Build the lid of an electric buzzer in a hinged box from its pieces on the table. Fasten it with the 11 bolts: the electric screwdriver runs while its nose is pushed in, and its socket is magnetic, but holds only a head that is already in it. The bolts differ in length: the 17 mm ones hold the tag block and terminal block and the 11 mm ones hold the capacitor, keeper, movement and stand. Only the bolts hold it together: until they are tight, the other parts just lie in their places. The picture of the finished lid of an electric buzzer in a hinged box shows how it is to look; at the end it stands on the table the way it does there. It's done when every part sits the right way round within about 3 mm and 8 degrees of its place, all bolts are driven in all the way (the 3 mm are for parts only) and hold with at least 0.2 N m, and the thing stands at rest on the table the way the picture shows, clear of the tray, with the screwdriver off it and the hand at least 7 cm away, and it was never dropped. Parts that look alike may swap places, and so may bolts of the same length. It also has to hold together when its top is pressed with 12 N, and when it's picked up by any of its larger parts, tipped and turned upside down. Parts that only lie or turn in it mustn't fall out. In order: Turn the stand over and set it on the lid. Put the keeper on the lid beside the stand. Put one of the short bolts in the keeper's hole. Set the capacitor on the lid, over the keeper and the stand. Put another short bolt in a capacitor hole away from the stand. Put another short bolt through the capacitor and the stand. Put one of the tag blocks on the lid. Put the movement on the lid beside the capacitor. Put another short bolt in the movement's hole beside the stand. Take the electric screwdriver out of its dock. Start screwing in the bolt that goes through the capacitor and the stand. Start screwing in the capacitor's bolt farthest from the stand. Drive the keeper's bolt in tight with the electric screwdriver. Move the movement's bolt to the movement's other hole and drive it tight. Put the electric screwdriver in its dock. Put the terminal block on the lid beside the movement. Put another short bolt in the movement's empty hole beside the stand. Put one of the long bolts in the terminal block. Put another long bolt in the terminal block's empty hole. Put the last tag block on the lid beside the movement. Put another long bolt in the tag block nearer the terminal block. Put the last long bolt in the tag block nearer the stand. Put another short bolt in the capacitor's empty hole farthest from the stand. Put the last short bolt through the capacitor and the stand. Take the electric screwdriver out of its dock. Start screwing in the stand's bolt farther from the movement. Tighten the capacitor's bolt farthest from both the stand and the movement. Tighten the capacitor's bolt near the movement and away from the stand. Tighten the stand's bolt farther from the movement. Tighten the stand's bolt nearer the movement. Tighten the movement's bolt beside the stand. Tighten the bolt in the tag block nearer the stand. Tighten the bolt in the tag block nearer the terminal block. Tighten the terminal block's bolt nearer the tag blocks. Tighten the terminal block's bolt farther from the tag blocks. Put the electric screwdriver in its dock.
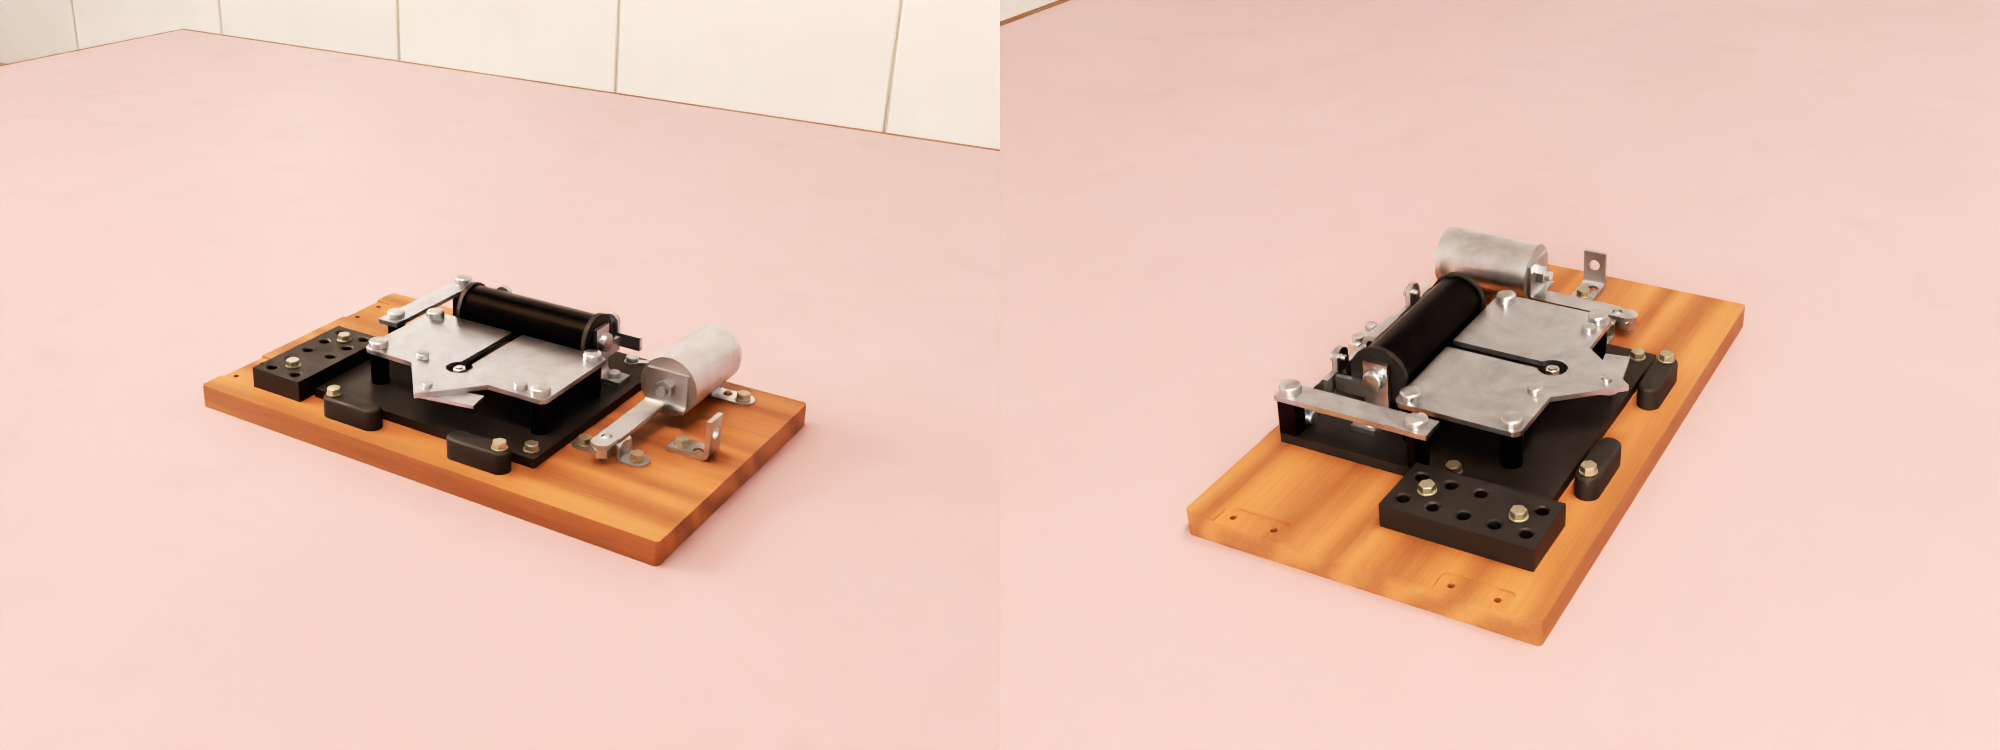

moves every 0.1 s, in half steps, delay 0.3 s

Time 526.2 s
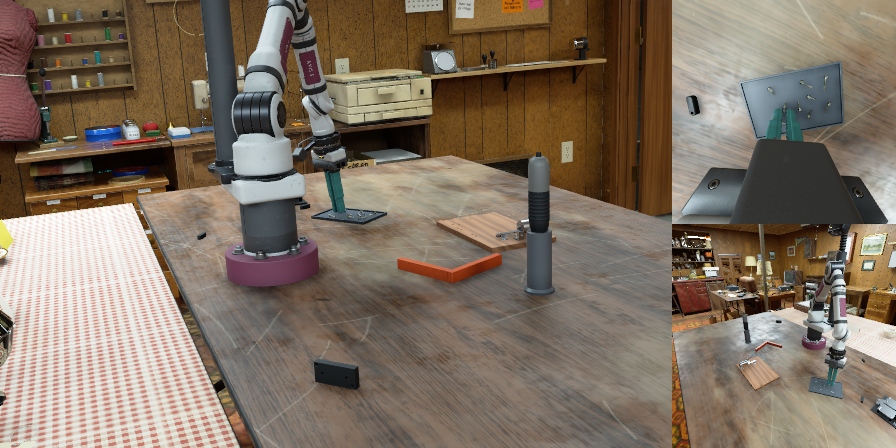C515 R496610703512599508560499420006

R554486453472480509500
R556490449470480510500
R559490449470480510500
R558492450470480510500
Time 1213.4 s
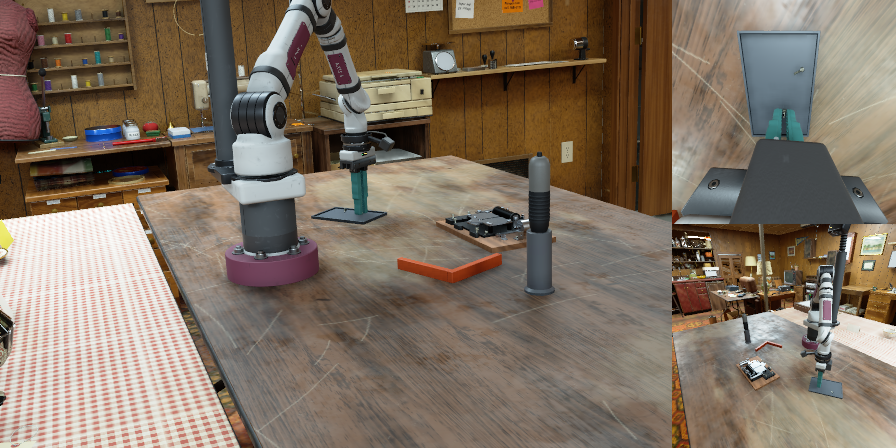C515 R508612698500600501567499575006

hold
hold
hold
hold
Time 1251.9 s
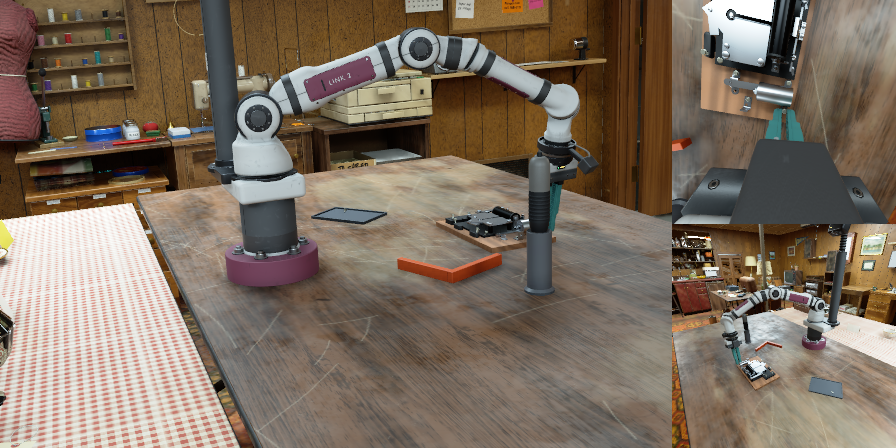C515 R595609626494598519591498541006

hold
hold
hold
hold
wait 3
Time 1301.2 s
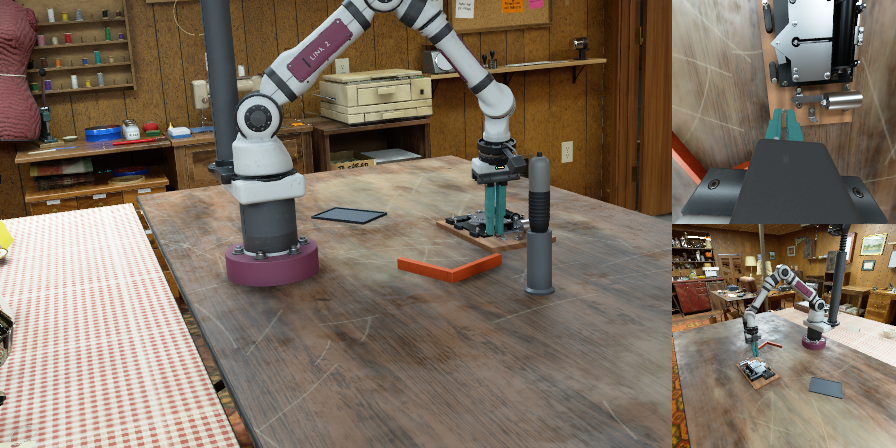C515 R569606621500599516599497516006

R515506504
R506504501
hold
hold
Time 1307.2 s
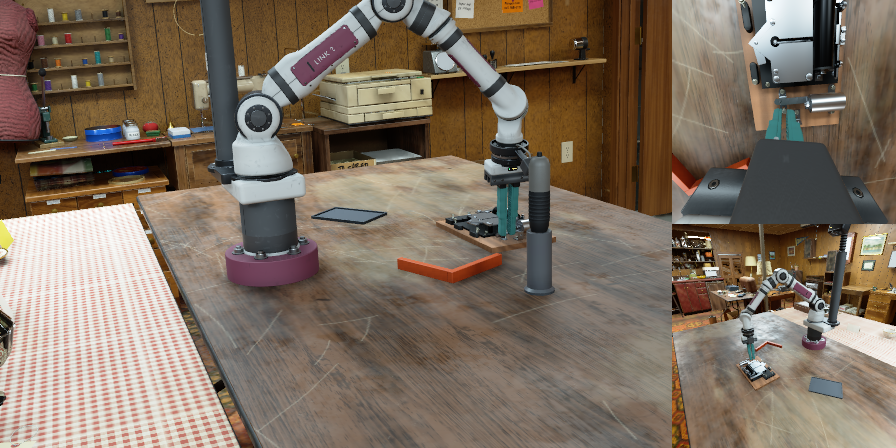C515 R575608623500599516599497516006

hold
hold
hold
hold
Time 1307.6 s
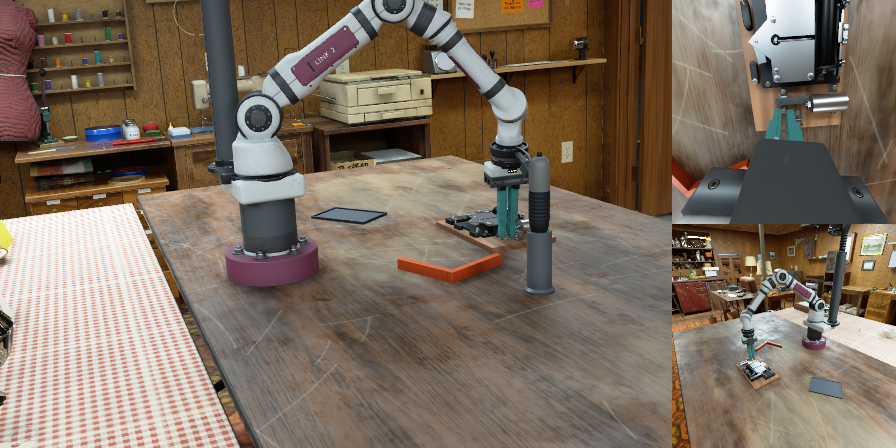C515 R575609623500599516599497516006

hold
hold
hold
R498498501
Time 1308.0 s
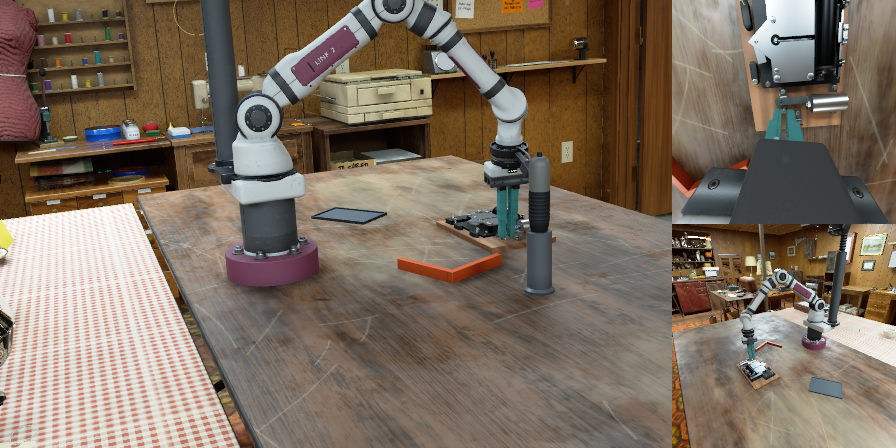C515 R575609623500599516599497516006

R500496503
R501498504
R501500504
hold
R500502500
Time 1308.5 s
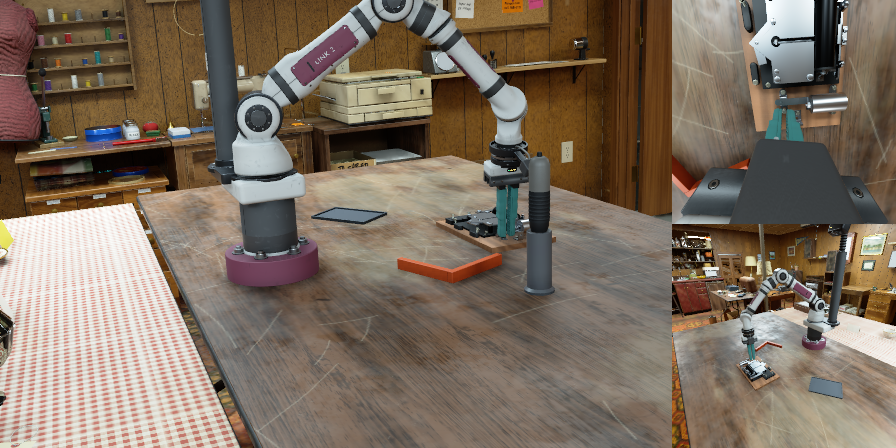C515 R575608623500599516599497516006

R500506500
hold
hold
hold
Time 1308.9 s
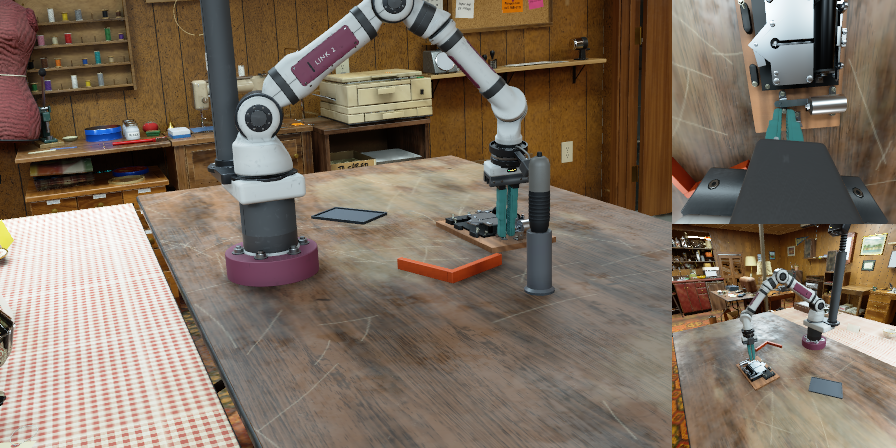C515 R575609624500599516599497516006

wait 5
R500502500
R499504498
R499506498
R498506501
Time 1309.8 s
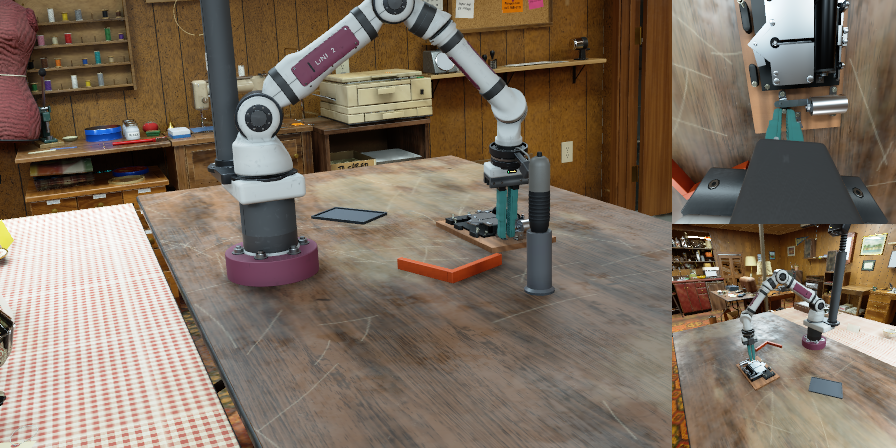C515 R575609624500599516599497516006

R500504500
hold
hold
hold
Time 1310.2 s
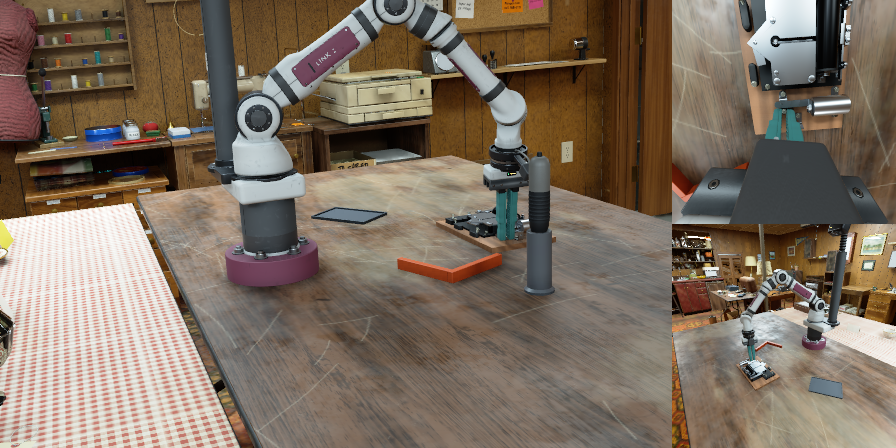C515 R575610624500599516599497516006

hold
hold
hold
hold
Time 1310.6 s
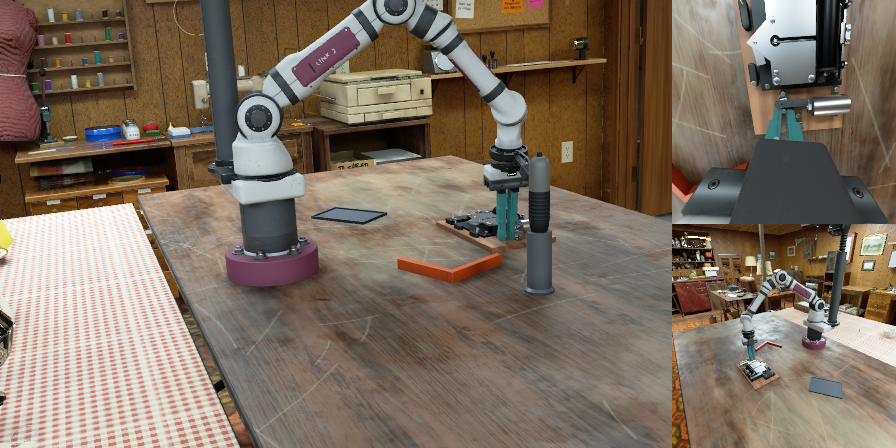C515 R575610624500599516599497516006

hold
R500502500500500500504
hold
hold
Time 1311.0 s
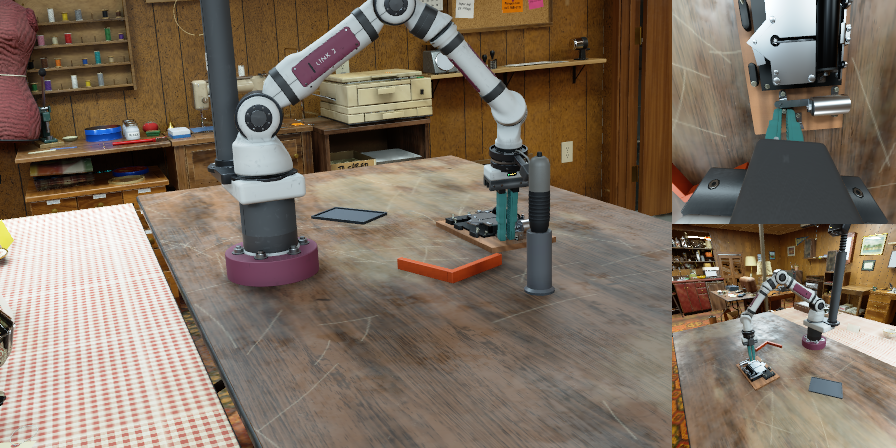C515 R575610624500599516599497516006

hold
hold
hold
hold
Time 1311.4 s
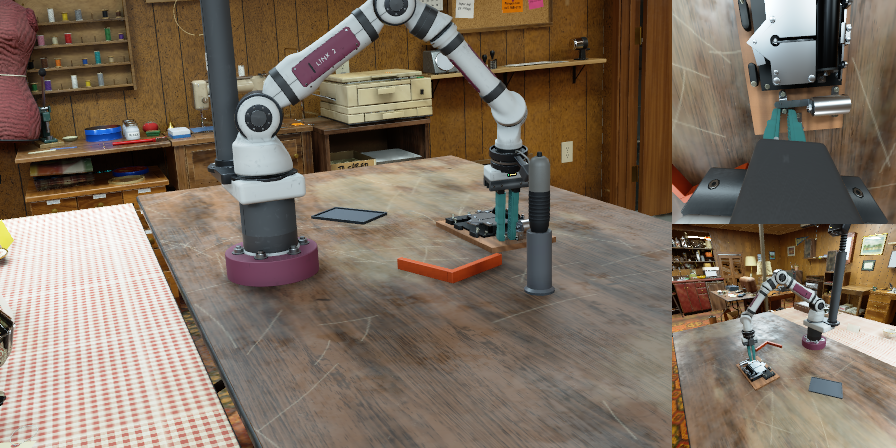C515 R575611624500599516599497516010

hold
hold
hold
hold
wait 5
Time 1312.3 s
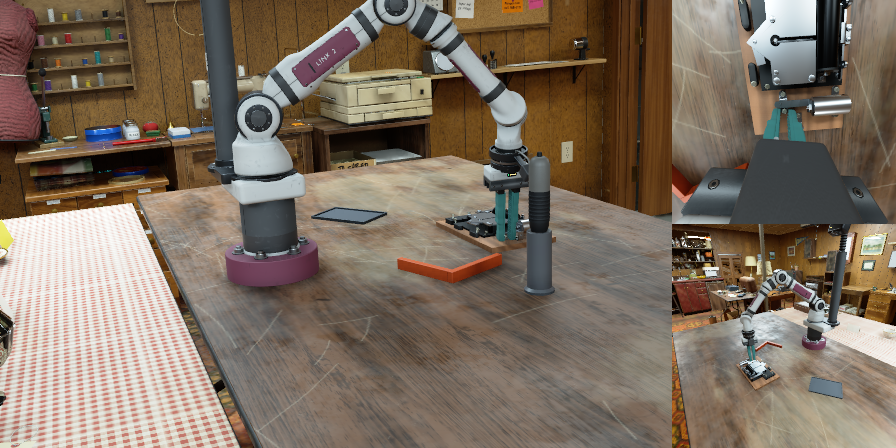C515 R575611624500599516599497516010

hold
hold
hold
hold
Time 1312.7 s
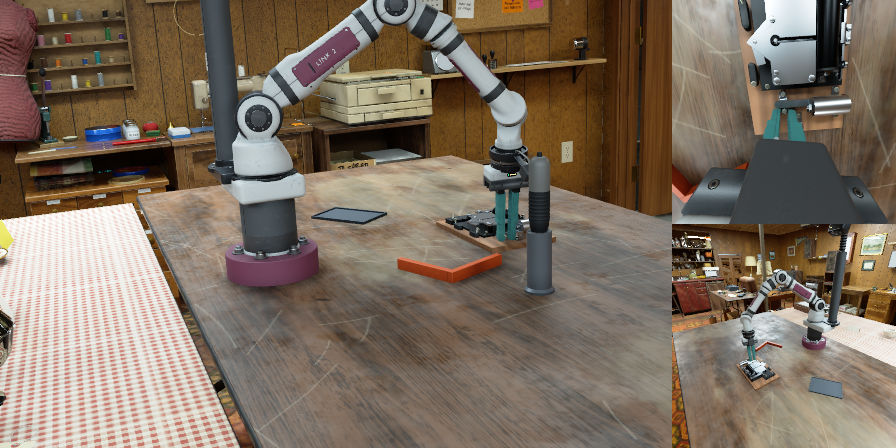C515 R575611624500599516599497516010

hold
hold
hold
hold
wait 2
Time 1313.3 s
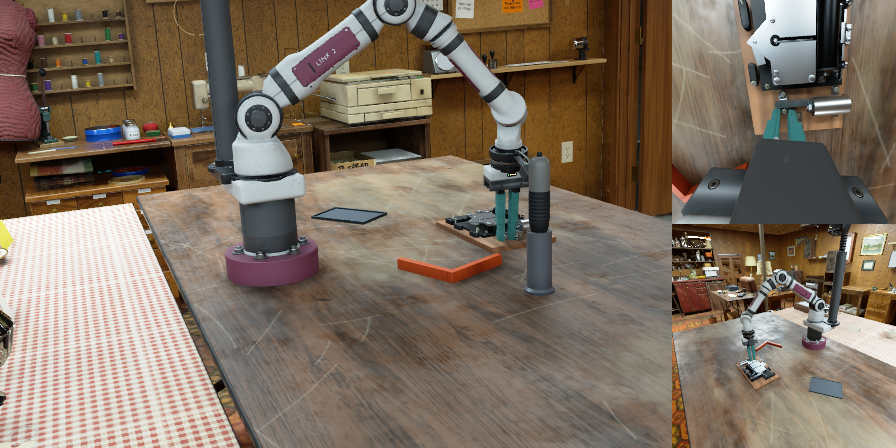C515 R575611624500599516599497516010

hold
hold
hold
hold
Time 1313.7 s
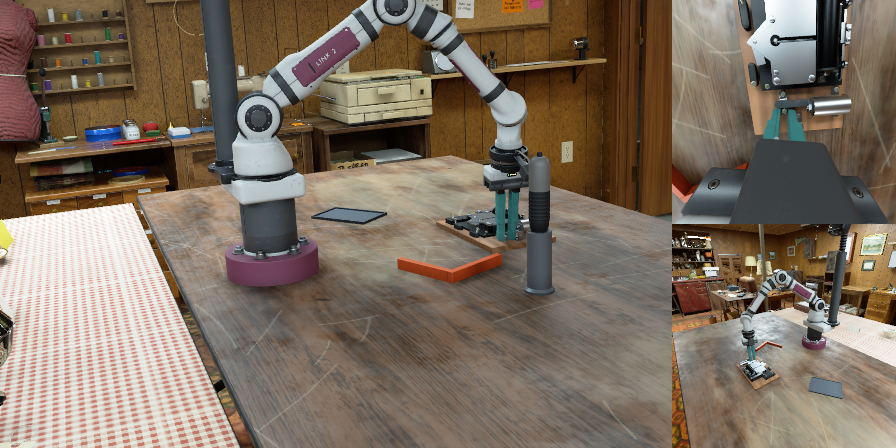C515 R575611624500599516599497516010

hold
hold
hold
hold
hold
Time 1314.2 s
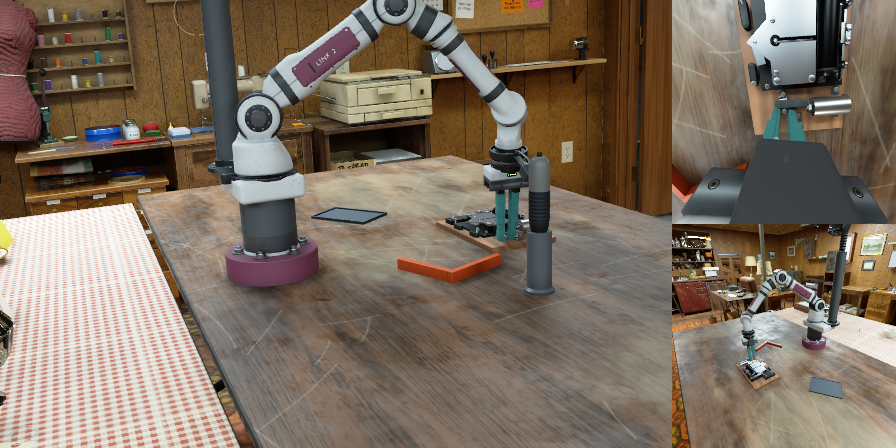C515 R575611624500599516599497516010

hold
hold
hold
hold
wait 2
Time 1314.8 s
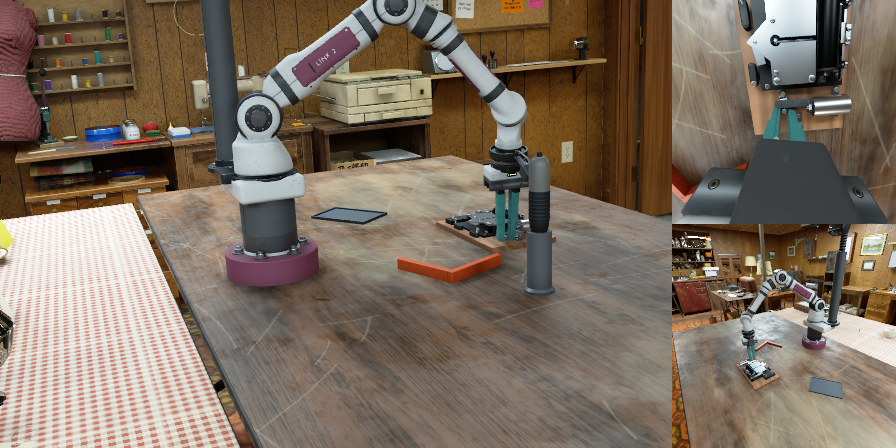C515 R575611624500599516599497516010

hold
hold
hold
hold
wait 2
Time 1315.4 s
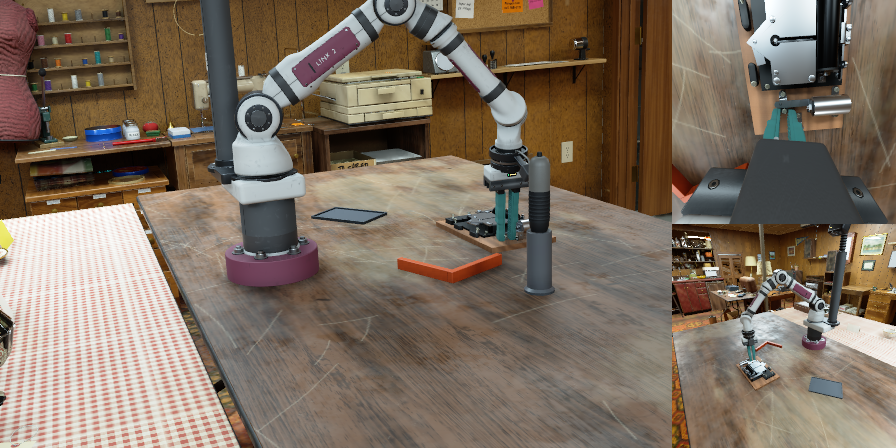C515 R575611624500599516599497516010

hold
hold
hold
hold
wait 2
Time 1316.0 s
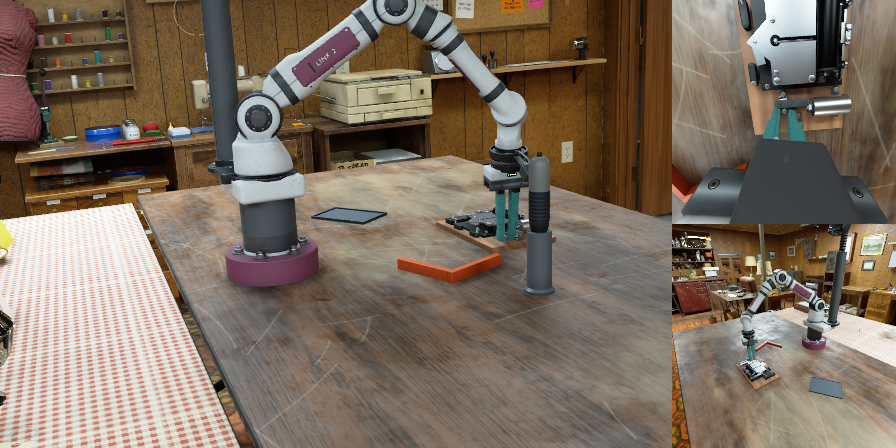C515 R575611624500599516599497516010

hold
hold
R499496498
R500492497
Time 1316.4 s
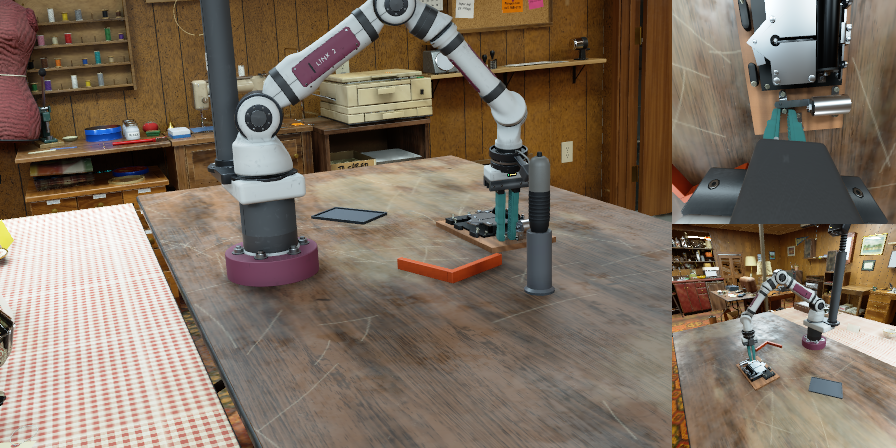C515 R575611624500599516599497516010

R500480490
R500464480
R500448466498504501500
R499436448497508502540
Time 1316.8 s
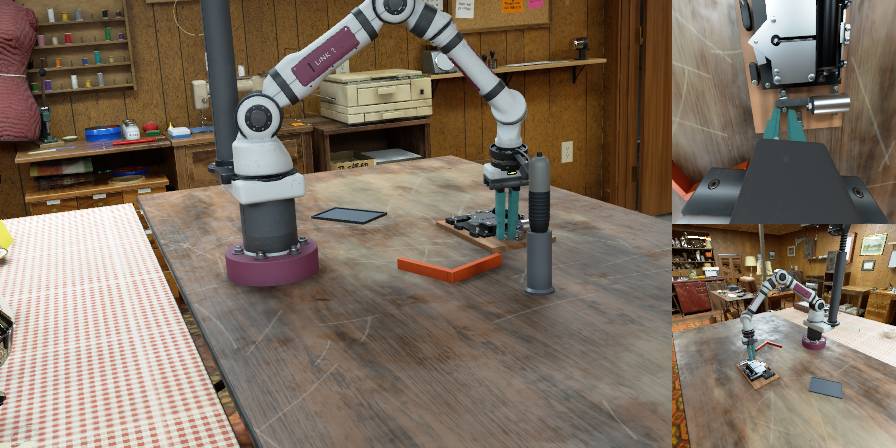C515 R575610623500599516599497516010

R498428437497512502540
R500428433497514502540
R502432432495514504540
R504432428494514502527
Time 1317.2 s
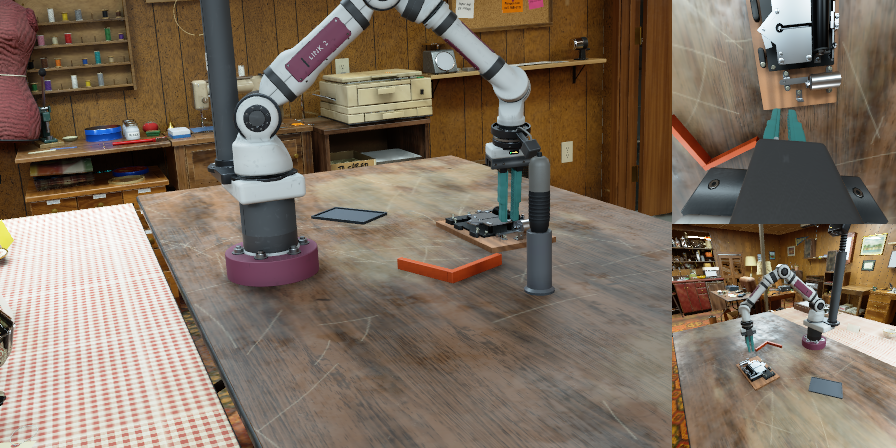C515 R575599616500599515599498513010

R503432426494516502500
R501434427492520503500
R500436426492520503500
R502438424492520503500
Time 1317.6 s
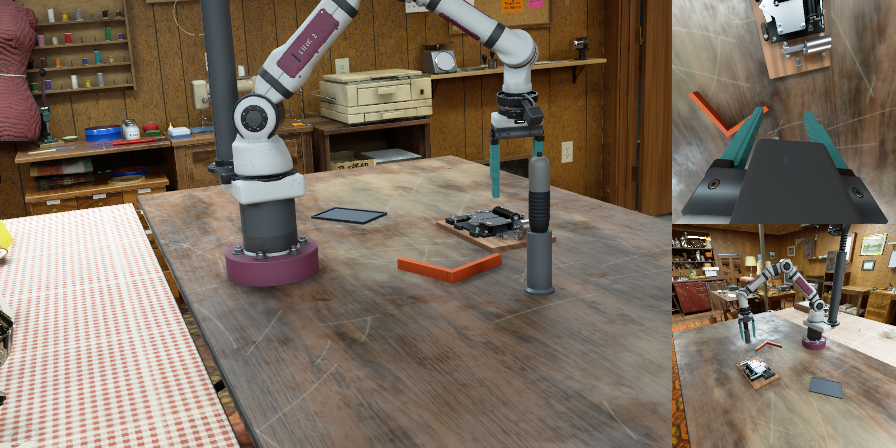C515 R575582599501599512600499501060

R503440423492522503500
R500444423492524503500
R499448421491526502500
R498454420491526502500
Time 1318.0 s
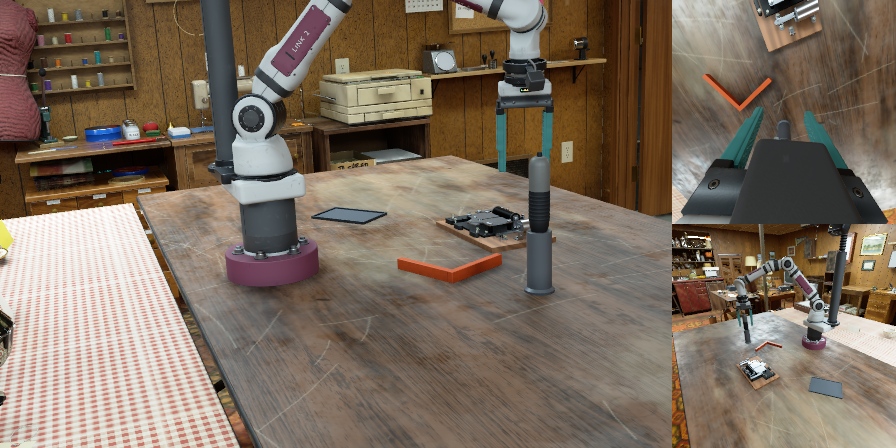C515 R575568584501600508599500486060

R497464428492522503500
R497472438494518502500
R498484454496514501500
R501496472497508500500
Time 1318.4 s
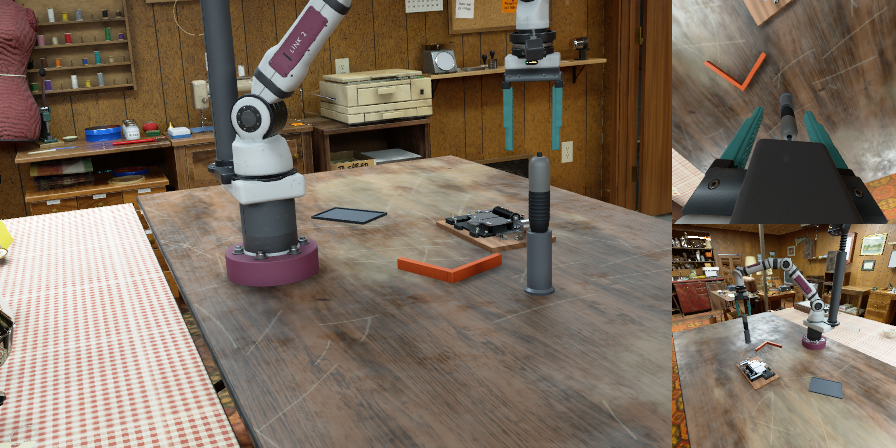C515 R575557567501600503595500468060

R501502484497504500500
hold
hold
hold
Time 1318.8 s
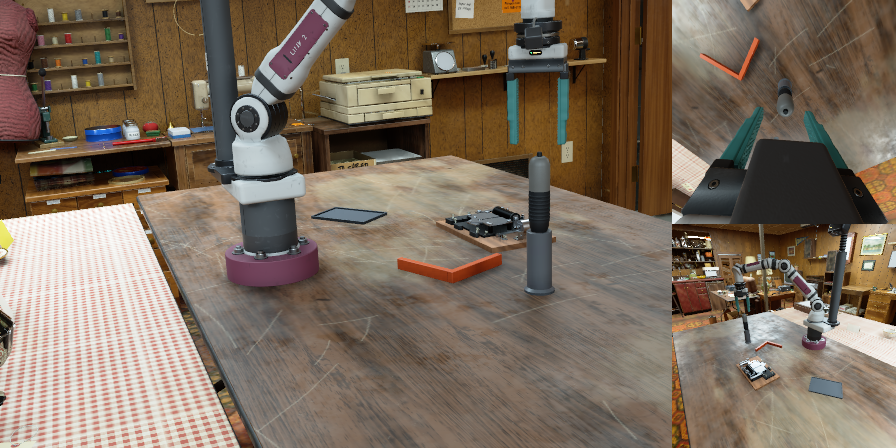C515 R575554559501600500592500460060

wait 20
R500500500500500500488
R500506500
R500516500
R502532499
R502548499
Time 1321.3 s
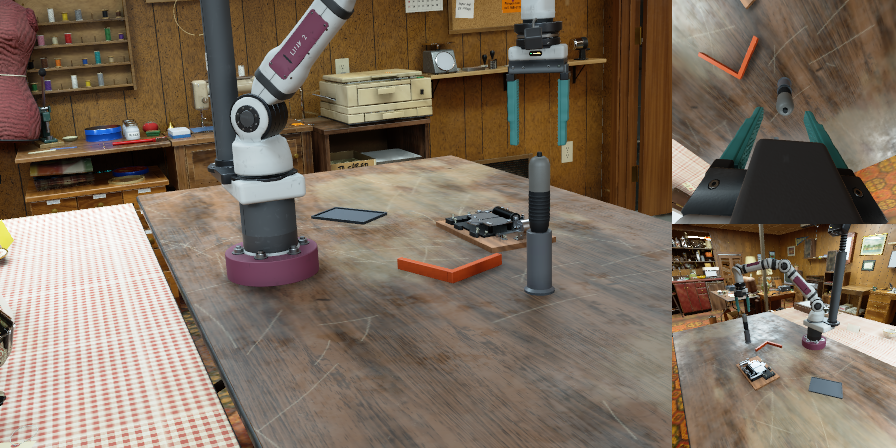C515 R575554558500600500592499460060

R501560502
R501562502500500500500
R500562500
R499558498498500501500
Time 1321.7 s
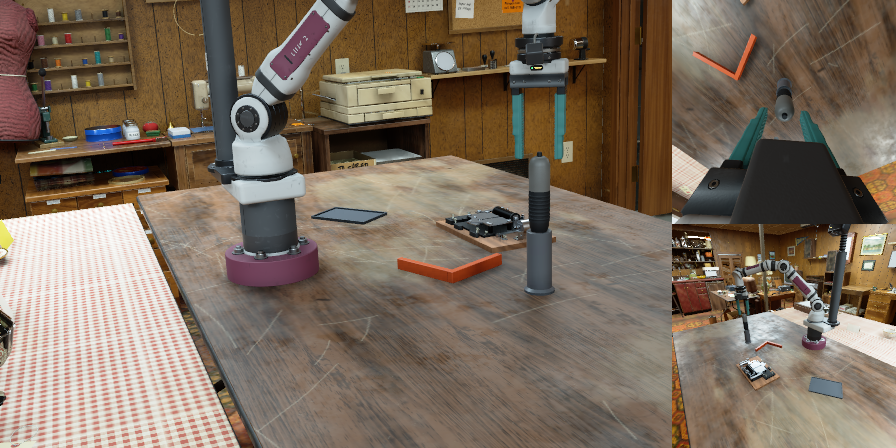C515 R575560558500600500592500460048

R499548498
R499540498
R499528498
R500518500
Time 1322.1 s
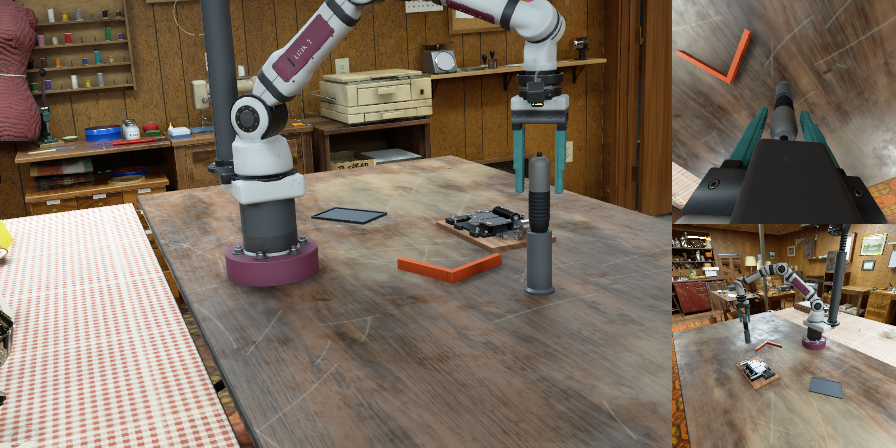C515 R575575558499600500592500460048

R500508500
hold
R500500500
R500500500500500500460
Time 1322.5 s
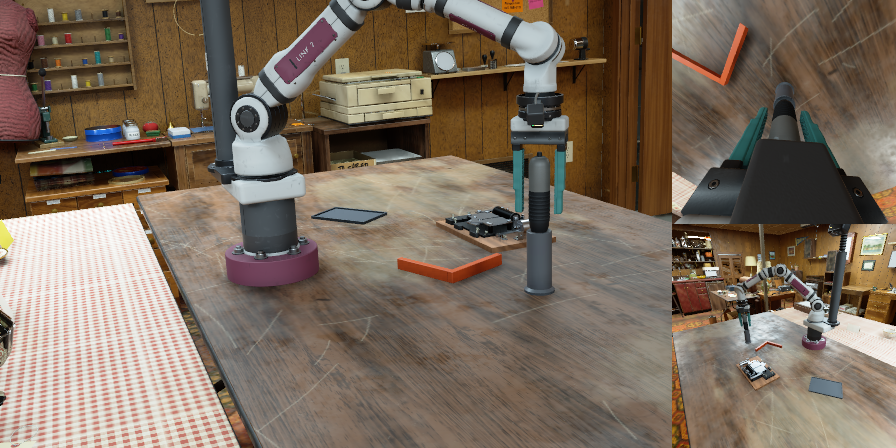C515 R575581558499600499592500460048

R500500500500500500460
R500500500500500500460
R500500500500500500460
R500500500500500500468
hold
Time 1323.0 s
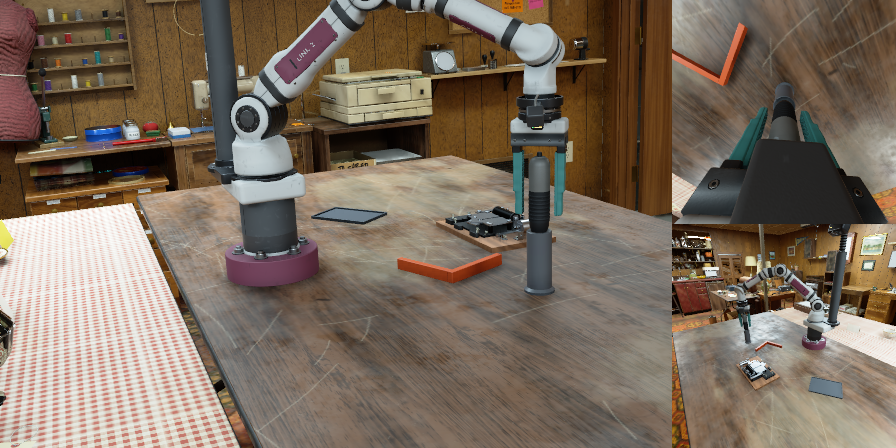C515 R575582558500600499592500460048

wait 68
R500498500
R500494500
R501482502
R501470502
R500458500
R499450498
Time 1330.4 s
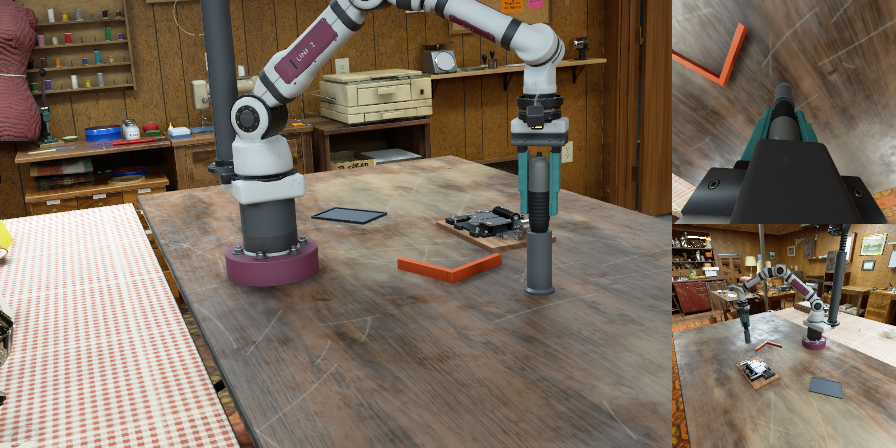C515 R575581558500600499592500460032

R502446499
R503446500
R503446500
R501448502
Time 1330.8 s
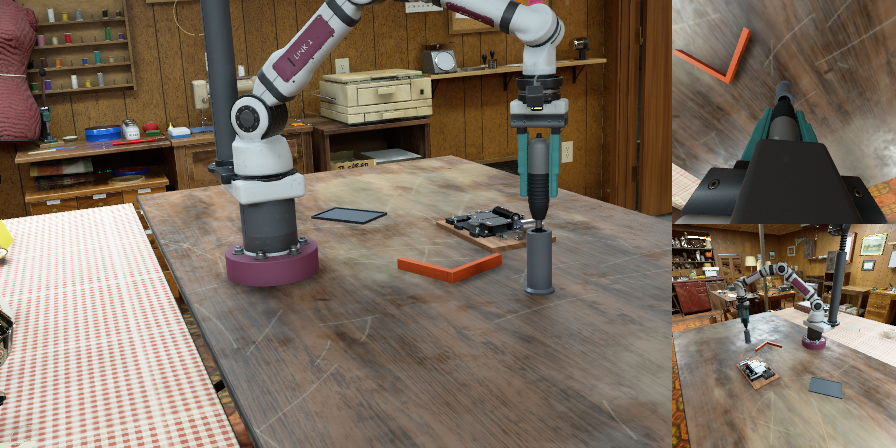C515 R575573558500600499592500460032

R503448500
R500448500
R501456519500496500500
R500470550500488500500
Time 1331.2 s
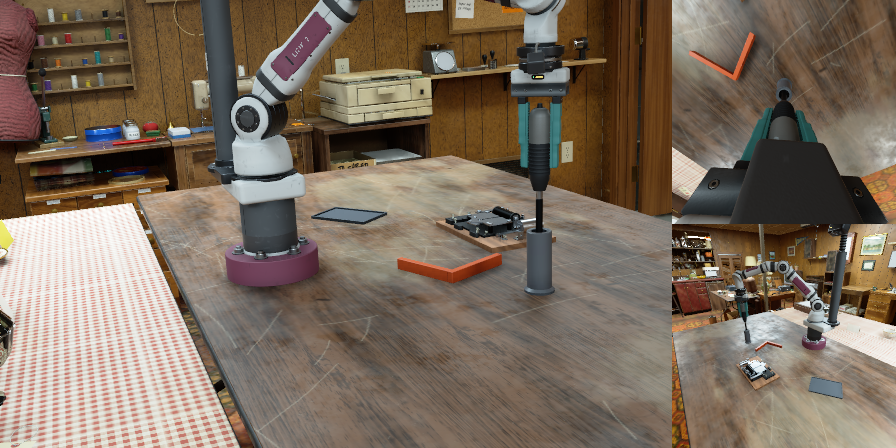C515 R575562558500600499592500460032

R496488572500482500500
R494504579500478500500
R493514582502476499500
R494520584503476500500
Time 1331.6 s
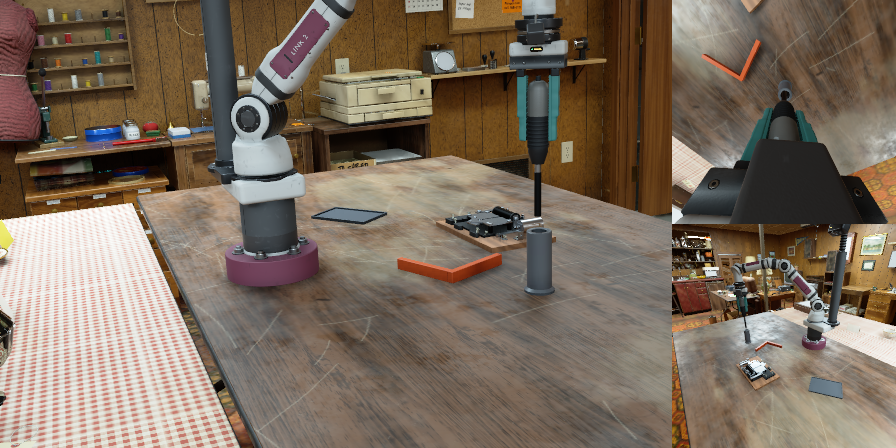C515 R575553563500600499593500464032

R494524584503478500500
R496524585502478499500
R496528585500476500500
R496530582503476500500
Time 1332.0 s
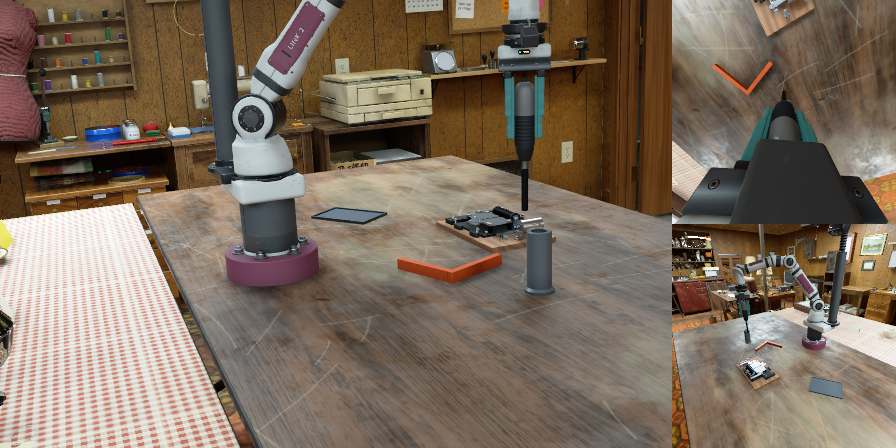C515 R574555581500600499598500480032

R495534578503478500500
R494536576502478499500
R495538574502478499500
R494538569502478499500
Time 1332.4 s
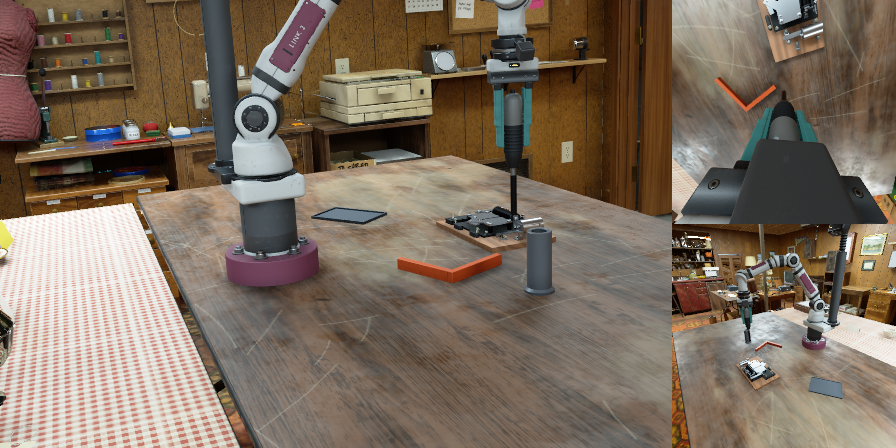C515 R573562599500600499600500498032

R496536555502482499500
R498534541503486500500
R497528527503492500500
R497520512500496500500
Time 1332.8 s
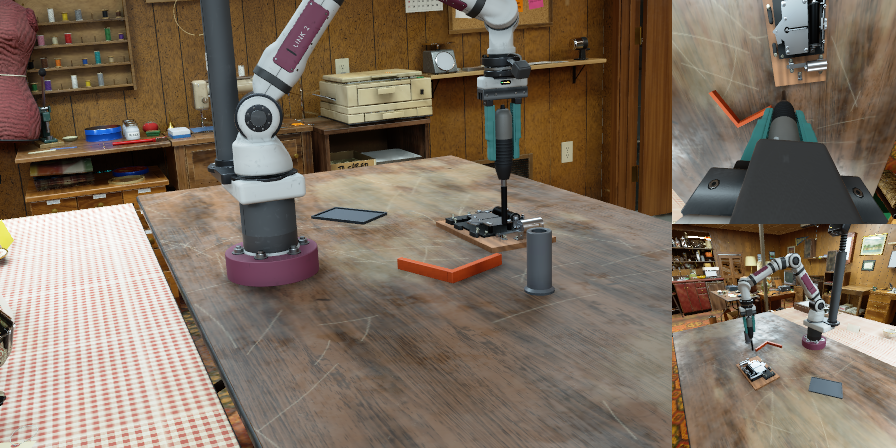C515 R572570615501600499599499514032

R498510504500498500500
hold
hold
hold
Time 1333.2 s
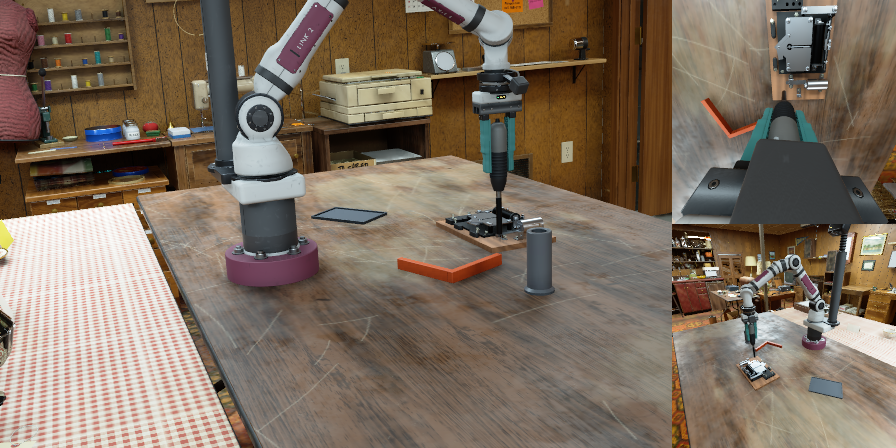C515 R571576621501600500598499521032

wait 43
R505496504
R510494510
R516498518
R517502520
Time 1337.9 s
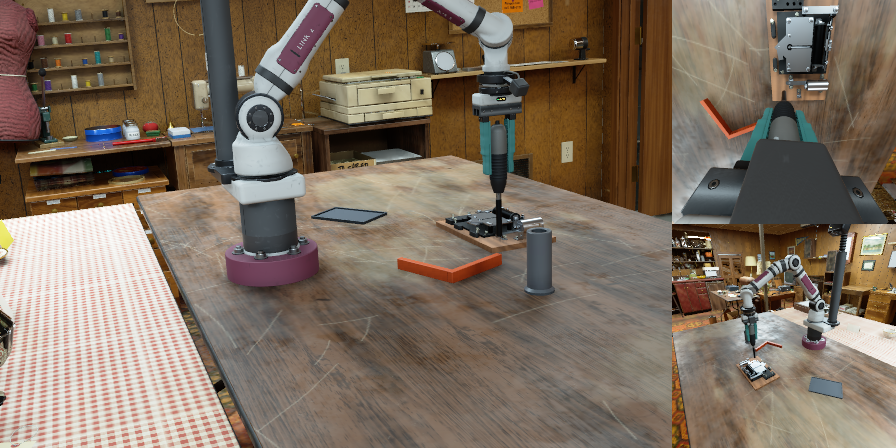C515 R571577621501600500598499522032

R511504515
R505502506
R501502502
R500502500
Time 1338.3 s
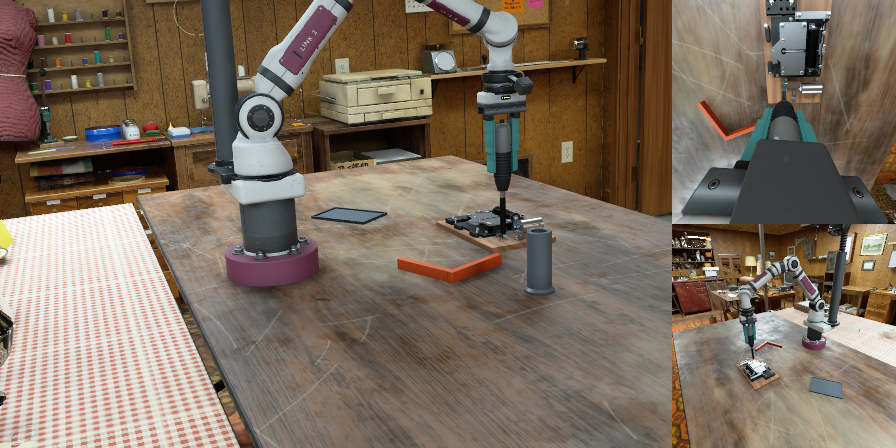C515 R574577624501600500598499521032

hold
R500502500
hold
R500502500
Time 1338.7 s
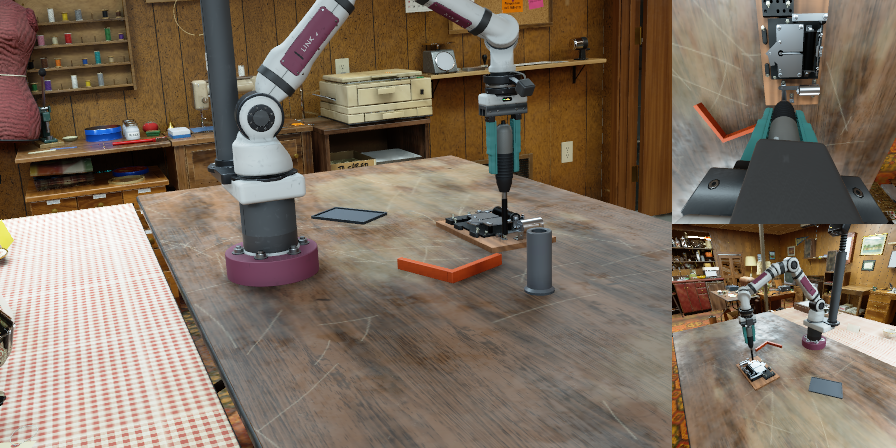C515 R575578625501600500598499522032

hold
R499506498
R499508498
R500508500
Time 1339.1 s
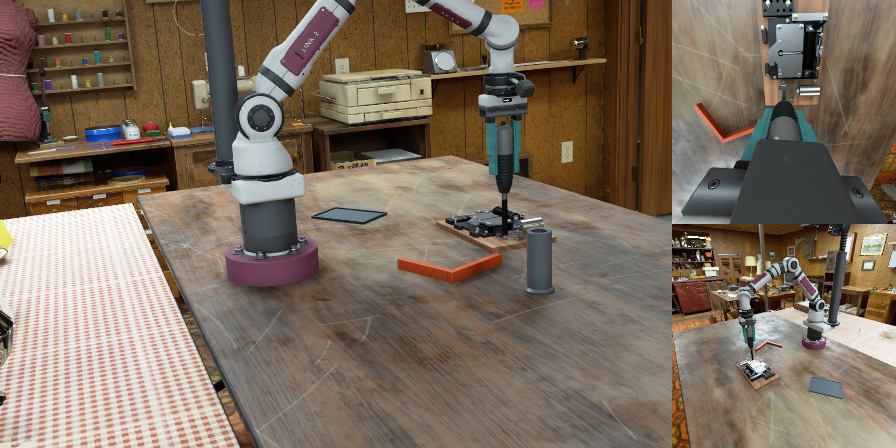C515 R575578625501600500598499521032

hold
R500506500
hold
hold
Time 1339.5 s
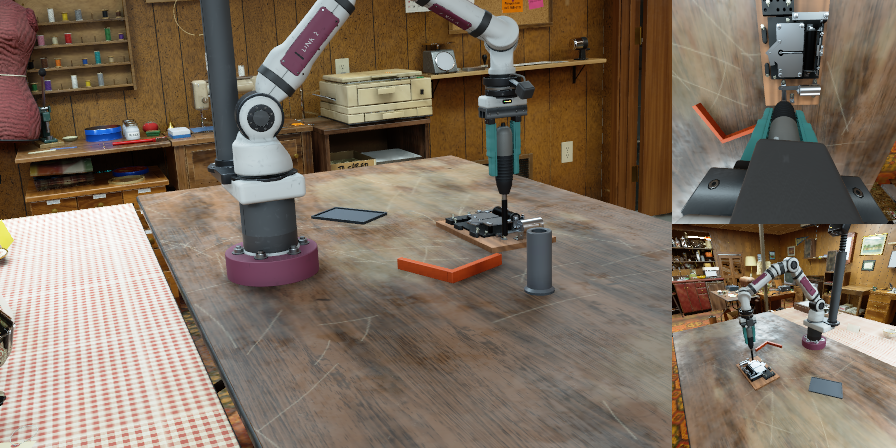C515 R575579625501600500598499521032

hold
hold
hold
hold
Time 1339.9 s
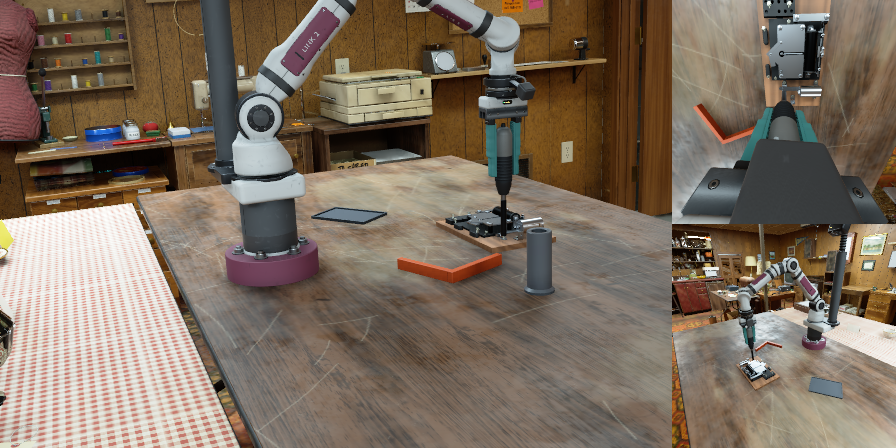C515 R575579625500600501598500522032

hold
hold
hold
R500500500
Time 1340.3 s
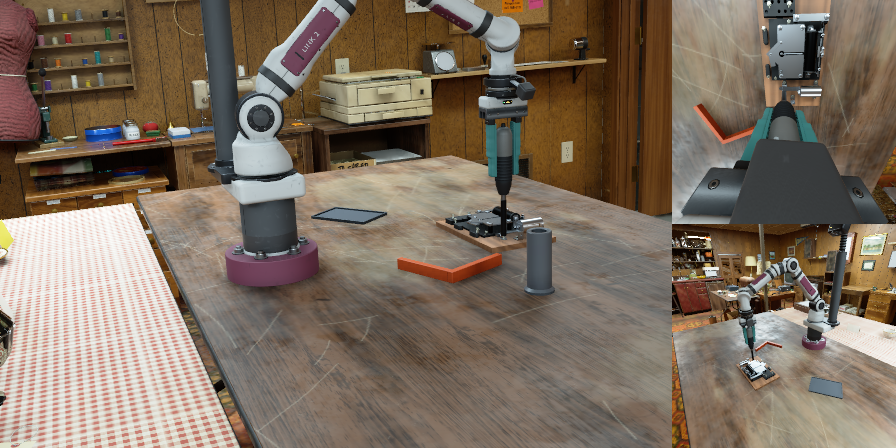C515 R575579625500600501598500522032

R500496500
R500496500
R498496501
R498492501
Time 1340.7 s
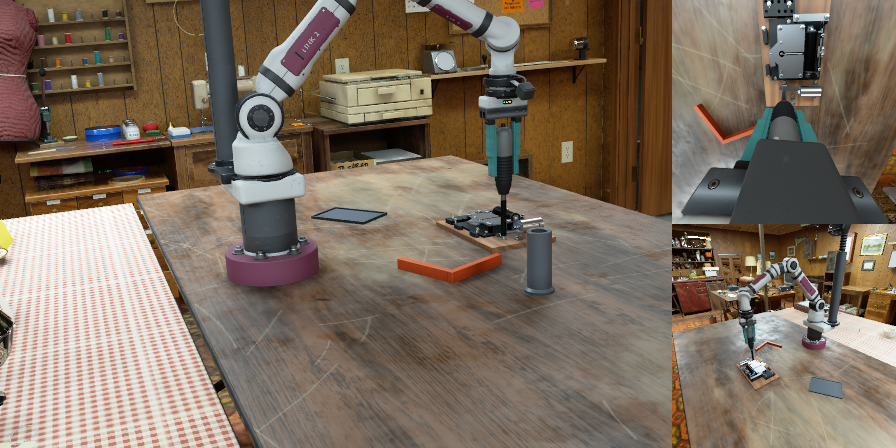C515 R575579625500600501598500522032

R501490502
hold
hold
hold
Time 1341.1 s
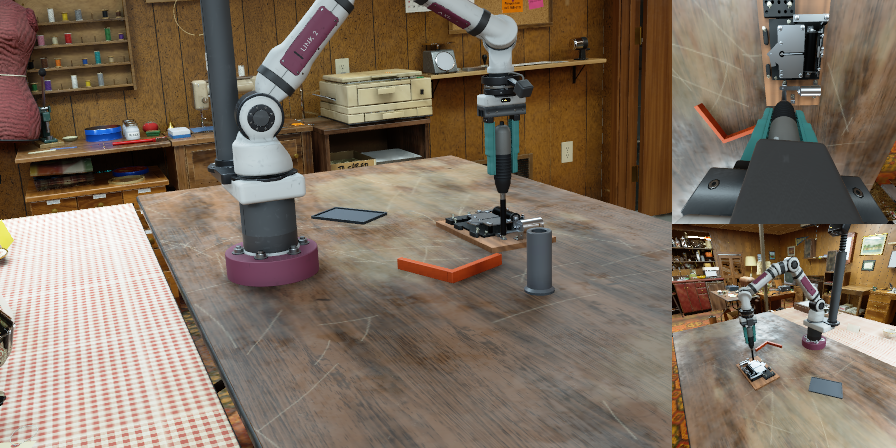C515 R574578625501600500598499522032

hold
hold
hold
hold
R498500501
